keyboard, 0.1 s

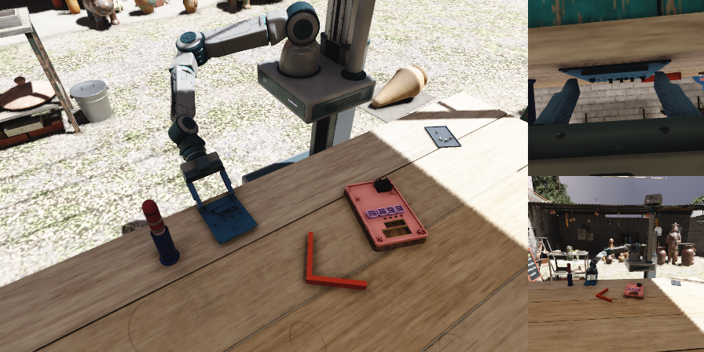R -147 664 608, 45 49 -75, 86 0 51, 83. Base. Camera 688, -1 69 72, 100 2 0

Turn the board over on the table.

> a1 k1 l1
